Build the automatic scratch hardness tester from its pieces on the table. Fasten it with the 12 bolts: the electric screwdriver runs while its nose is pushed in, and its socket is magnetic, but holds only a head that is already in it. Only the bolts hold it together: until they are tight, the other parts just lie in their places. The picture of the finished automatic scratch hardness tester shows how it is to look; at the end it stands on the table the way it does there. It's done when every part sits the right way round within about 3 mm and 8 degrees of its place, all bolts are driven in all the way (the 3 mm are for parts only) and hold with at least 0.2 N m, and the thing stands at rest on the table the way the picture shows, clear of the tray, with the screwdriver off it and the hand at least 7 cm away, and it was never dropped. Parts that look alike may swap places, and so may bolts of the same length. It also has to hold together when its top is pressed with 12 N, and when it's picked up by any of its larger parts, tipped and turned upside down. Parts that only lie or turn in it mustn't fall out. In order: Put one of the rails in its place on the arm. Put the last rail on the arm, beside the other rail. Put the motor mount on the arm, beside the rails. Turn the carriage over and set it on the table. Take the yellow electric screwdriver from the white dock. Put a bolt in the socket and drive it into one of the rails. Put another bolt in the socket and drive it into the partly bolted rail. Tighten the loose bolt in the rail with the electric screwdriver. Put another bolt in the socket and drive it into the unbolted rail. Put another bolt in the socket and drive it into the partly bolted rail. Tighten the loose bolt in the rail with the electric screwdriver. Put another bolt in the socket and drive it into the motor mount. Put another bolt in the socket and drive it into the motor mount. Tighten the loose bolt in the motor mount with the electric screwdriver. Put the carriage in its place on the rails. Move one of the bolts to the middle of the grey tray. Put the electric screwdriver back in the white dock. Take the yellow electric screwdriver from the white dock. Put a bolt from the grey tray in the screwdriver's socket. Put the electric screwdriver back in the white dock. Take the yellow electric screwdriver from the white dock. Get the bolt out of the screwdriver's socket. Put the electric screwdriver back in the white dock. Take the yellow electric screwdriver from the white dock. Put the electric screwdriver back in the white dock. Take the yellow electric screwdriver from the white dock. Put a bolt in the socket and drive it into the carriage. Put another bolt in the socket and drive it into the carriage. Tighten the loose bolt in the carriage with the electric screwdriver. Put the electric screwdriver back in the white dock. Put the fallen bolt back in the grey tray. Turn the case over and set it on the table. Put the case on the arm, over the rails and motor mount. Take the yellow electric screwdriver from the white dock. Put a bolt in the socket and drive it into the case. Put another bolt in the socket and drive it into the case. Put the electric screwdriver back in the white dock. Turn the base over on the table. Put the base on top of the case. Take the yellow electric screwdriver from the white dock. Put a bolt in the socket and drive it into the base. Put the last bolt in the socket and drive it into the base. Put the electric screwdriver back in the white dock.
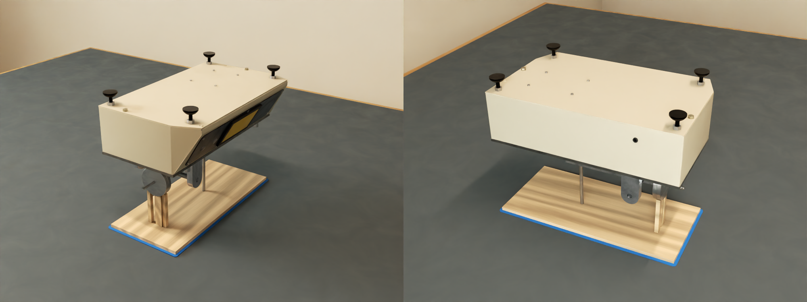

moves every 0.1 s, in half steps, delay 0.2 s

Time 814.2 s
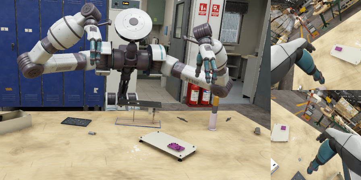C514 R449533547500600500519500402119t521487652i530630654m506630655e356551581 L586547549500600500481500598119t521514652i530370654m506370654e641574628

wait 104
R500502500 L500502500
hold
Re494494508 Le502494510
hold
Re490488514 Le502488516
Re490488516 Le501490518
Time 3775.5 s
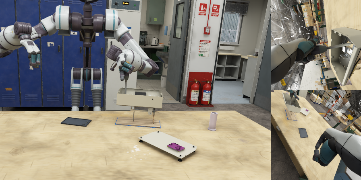C514 R350559607500600501564500424000t524546633i527570635m509555593e254543699 L504555593587538470527514595000t585382598i531458586m507454575e529565722

hold
hold
hold
hold
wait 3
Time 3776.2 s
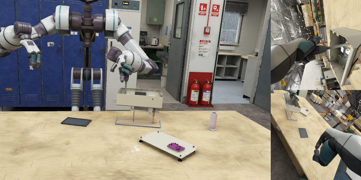C514 R350559607500600501564500424000t524546633i527570635m509555593e254543699 L504556593587538469527514595000t585382598i531458586m507454575e529566723

hold
hold
hold
hold
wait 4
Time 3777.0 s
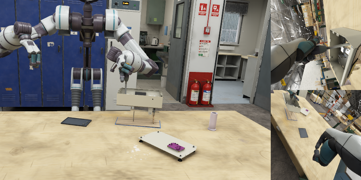C514 R350559607500600501564500424000t524546633i527570635m509555593e254543699 L504556593587538469527514595000t585382598i531458586m507454575e529566723

hold
hold
hold
hold
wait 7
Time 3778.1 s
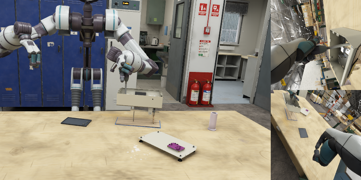C514 R350559607500600501564500424000t524546633i527570635m509555593e254543699 L504556593587538469527514595000t585382598i531458586m507454575e529566723

hold
hold
hold
hold
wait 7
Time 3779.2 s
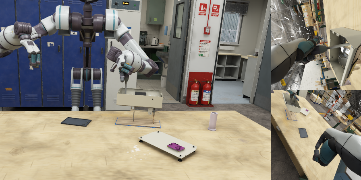C514 R350559607500600501564500424000t524546633i527570635m509555593e254543699 L504556593587538469527514595000t585382598i531458586m507454575e529566723

hold
hold
hold
hold
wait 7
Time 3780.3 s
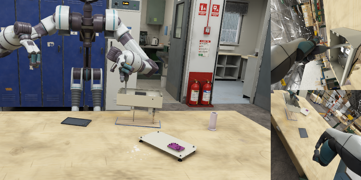C514 R350559607500600501564500424000t524546633i527570635m509555593e254543699 L504556593587538469527514595000t585382598i531458586m507454575e529566723

hold
hold
hold
hold
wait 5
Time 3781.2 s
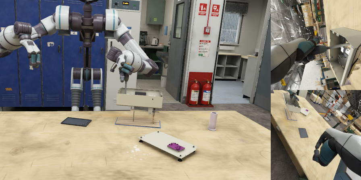C514 R350559607500600501564500424000t524546633i527570635m509555593e254543699 L504556593587538469527514595000t585382598i531458586m507454575e529566723

hold
hold
hold
hold
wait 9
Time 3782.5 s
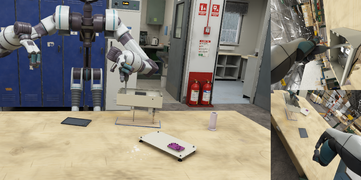C514 R350559607500600501564500424000t524546633i527570635m509555593e254543699 L504556593587538469527514595000t585382598i531458586m507454575e529566723

hold
hold
hold
hold
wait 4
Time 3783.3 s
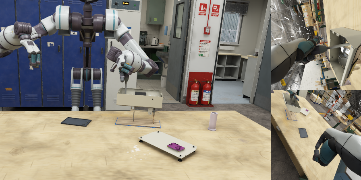C514 R350559607500600501564500424000t524546633i527570635m509555593e254543699 L504556593587538469527514595000t585382598i531458586m507454575e529566723

hold
hold
hold
hold
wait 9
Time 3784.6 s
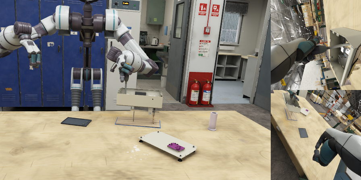C514 R350559607500600501564500424000t524546633i527570635m509555593e254543699 L504556593587538469527514595000t585382598i531458586m507454575e529566723

hold
hold
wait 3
L500500500
L500504500
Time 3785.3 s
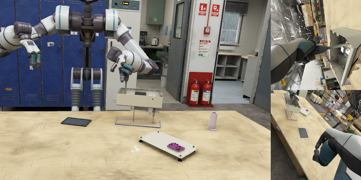C514 R350559607500600501564500424000t524546633i527570635m509555593e254543699 L504556593587538469527514595000t585382598i531458586m507454575e529566723

L500508502
L500510502
L500512502
L498512500
